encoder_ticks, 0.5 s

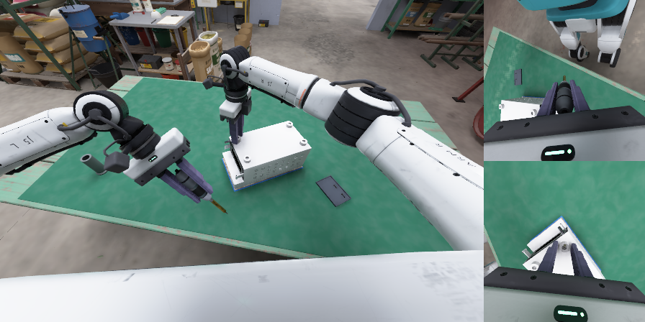R joints 80 -1 -80 47 -104 91 -15, 573 -9 151, -1 1 -100, 89 -46 -1, 33. L joints 67 53 -71 120 -75 76 -97, 326 90 202, -23 -50 -84, -40 83 -39, 30. Torso joints 392. Base. Camera 143 -4 591, 58 -3 -81, -5 -100 0
2963,2038,1143,2588,863,3084,1876,33,2814,2654,1241,3418,1189,2914,943,30,392,0,0,2048

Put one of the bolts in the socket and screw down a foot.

2971,2041,1146,2593,867,3093,1878,33,2815,2654,1242,3419,1190,2914,943,0,392,0,0,2048
